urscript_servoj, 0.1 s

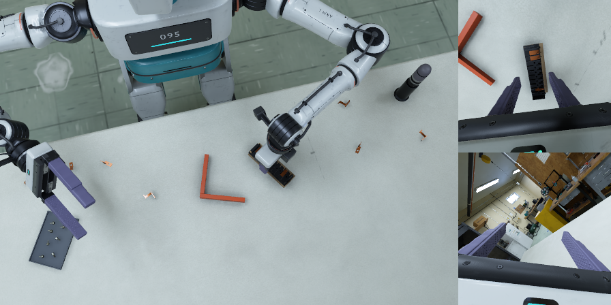R joints 62 91 -58 128 21 -5 -48, 537 -256 362, 85 52 2, 27 -42 -87, 128. L joints 90 49 -90 109 90 -90 -87, 435 209 79, 0 0 -100, -54 84 0, 64. Torso joints 273. Base. Camera 727 7 1278, -27 7 -96, 22 97 1
servoj([1.0794, 1.5965, -1.0098, 2.2271, 0.3688, -0.0954, -0.8445]) # right
rq_move(0) # right
servoj([1.5679, 0.8488, -1.5673, 1.9090, 1.5661, -1.5719, -1.5106]) # left
rq_move(127) # left
set_torso([0.273])
set_base([0.000, 0.000, 0.0000])

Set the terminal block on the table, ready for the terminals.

servoj([1.0550, 1.5274, -1.0437, 2.2390, 0.3184, -0.2395, -0.6131]) # right
servoj([1.5561, 0.8492, -1.5743, 1.9089, 1.5542, -1.5595, -1.5109]) # left
rq_move(128) # left
set_torso([0.280])
